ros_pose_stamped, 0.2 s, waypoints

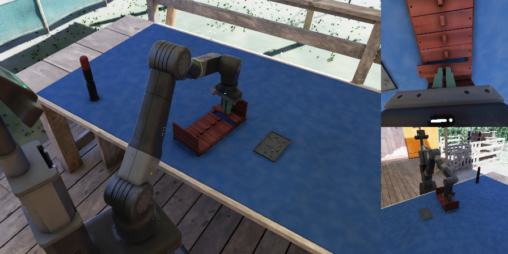R 632 169 58, 0 0 -100, -10 100 0, 7. Base. Camera -134 -589 958, 44 59 -68, 79 -61 -2
pose: {position: {x: 0.6324, y: 0.1690, z: 0.0583}, orientation: {x: 0.050, y: -0.999, z: -0.001, w: 0.001}}
gripper: {position: 0.0067}
base: {forward: 0.0000, left: 0.0000, turn_left: 0.000}

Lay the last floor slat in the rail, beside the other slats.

pose: {position: {x: 0.6324, y: 0.1794, z: 0.0438}, orientation: {x: 0.063, y: -0.998, z: -0.003, w: -0.003}}
gripper: {position: 0.0000}
base: {forward: 0.0000, left: -0.0002, turn_left: 0.000}
